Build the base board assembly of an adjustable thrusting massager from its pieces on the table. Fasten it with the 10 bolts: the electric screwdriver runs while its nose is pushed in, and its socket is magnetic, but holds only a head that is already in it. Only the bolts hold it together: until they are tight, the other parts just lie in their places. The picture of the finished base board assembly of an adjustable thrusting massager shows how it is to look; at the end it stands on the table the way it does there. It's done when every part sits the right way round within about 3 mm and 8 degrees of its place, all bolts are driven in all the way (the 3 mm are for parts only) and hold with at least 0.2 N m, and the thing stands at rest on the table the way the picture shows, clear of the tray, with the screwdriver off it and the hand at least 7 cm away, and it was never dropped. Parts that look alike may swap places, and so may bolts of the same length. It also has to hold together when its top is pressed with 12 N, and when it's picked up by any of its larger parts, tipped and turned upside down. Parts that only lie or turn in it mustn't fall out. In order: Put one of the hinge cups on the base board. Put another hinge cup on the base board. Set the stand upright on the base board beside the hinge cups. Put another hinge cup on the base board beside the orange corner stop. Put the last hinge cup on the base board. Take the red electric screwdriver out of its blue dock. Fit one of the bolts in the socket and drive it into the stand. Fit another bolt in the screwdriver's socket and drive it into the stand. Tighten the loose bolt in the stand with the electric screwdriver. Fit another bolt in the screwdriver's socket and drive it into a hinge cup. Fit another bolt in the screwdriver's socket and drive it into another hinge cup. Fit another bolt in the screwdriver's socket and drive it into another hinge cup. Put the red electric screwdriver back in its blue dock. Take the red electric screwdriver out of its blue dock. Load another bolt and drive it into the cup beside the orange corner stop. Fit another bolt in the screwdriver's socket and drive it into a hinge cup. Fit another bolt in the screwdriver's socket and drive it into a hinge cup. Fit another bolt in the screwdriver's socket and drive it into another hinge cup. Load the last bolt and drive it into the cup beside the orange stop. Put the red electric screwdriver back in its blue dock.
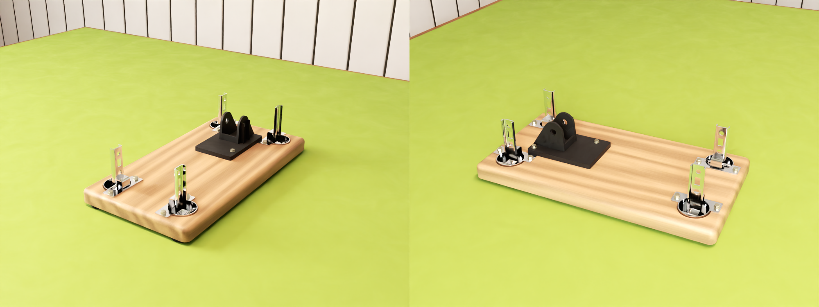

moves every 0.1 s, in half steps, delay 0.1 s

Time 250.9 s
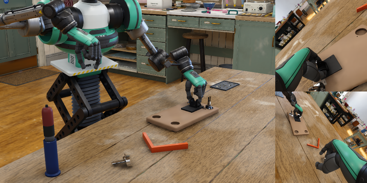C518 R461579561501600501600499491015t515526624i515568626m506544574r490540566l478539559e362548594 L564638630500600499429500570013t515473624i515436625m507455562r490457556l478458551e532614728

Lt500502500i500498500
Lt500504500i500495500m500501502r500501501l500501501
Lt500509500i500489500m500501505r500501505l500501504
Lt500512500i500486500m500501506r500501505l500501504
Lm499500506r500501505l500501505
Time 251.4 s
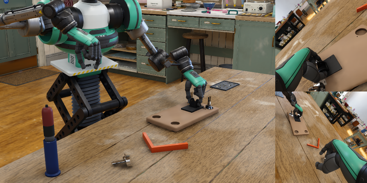C518 R461579561501600501600499491015t515526624i515568626m506544574r490540566l478539559e362548594 L564638630500600499429500570021t515478624i515429625m507456565r490458558l478459553e532614728

Lm499500506r500501505l500501504
Lm500500505r500501504l501501503
Lr500501503l501501502
hold
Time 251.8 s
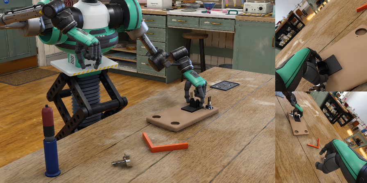C518 R461579561501600501600499491015t515526624i515568626m506544574r490540566l478539559e362548594 L564638630500600499429500570035t515487624i515419625m506456573r490459564l479461558e532614728

L500498500l500500501
L500482500
L497460499
L500442500
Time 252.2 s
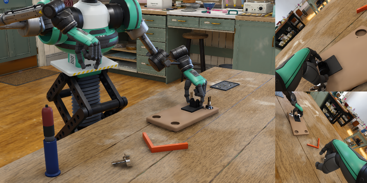C518 R461579561501600501600499491015t515526624i515568626m506544574r490540566l478539559e362548594 L564636630500600499429501570035t515488624i515419625m506456574r490460566l479461560e532614728

L500434500
L500440500
L500450500
L500470500
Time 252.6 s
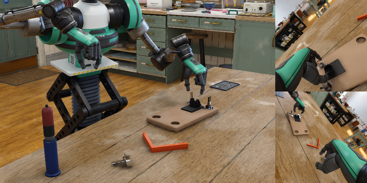C518 R461579561501600501600499491015t515526624i515568626m506544574r490540566l478539559e362548594 L564623630500600499428501570035t515488624i515419625m506456574r490460566l479461560e535612725

L500488500
hold
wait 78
L500496500
L501486502
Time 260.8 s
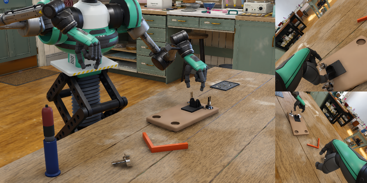C518 R461579561501600501600499491015t515526624i515568626m506544574r490540566l478539559e362548594 L564621630500600499429500570035t515488624i515419625m506456574r490460566l479461560e536611723

L501476502
L500474500
L500476500
L498486501
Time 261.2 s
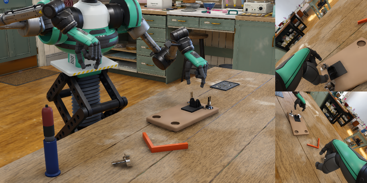C518 R461579561501600501600499491015t515526624i515568626m506544574r490540566l478539559e362548594 L564616630500600499428501570035t515488624i515419625m506456574r490460566l479461560e537610722

hold
hold
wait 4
B500499500
B502494500
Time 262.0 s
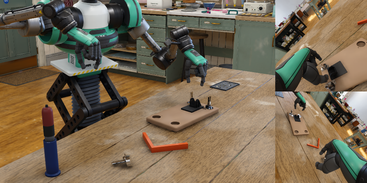C518 R461579561501600501600499491015t515526624i515568626m506544574r490540566l478539559e362548594 L564615630500600499429500570035t515488624i515419625m506456574r490460566l479461560e538610721

B506486500
B509477500
B512468500
B515460500
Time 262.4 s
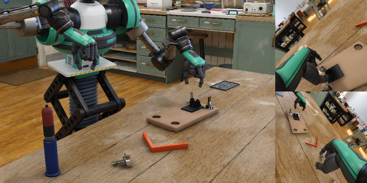C518 R458579555500600500600500491015t515526624i515568626m506544574r490540566l478539559e359548589 L561615624500600499429501570035t515488624i515419625m506456574r490460566l479461560e535610716

B518454501
B520449501
B522443500
B524438500
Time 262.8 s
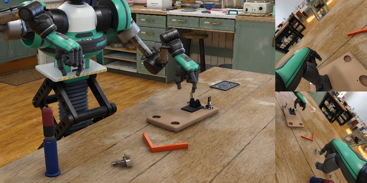C518 R448579536501600500600499491015t515526624i515568626m506544574r490540566l478539559e350548571 L550615605500600499428501570035t515488624i515419625m506456574r490460566l479461560e525610698

L498498497 B525435501
B526434501
B526433500
B525434500
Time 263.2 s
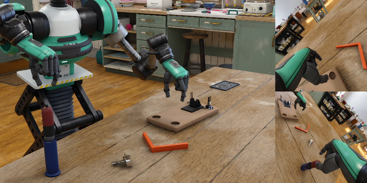C518 R433579510501600501600499491015t515526624i515568626m506544574r490540566l478539559e336548545 L536615579500600499428500570035t515488624i515419625m506456574r490460566l479461560e511610673

B524436501
B524439501
B522442500
B520448500
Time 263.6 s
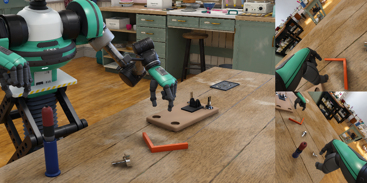C518 R420579484501600501600499492015t515526624i515568626m506544574r490540566l478539559e322548519 L522615554500600499428500570035t515488624i515419625m506456574r490460566l479461560e497610647

B518454500
B515461500
B512468501
B509477501
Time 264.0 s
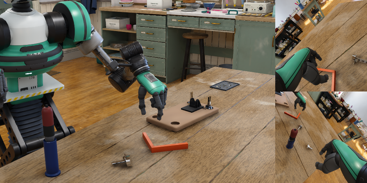C518 R410580466501600501600499492015t515526624i515568626m506544574r490540566l478539559e312548501 L513615536500600500428500570035t515488624i515419625m506456574r490460566l479461560e487610628

B506485500
hold
hold
hold
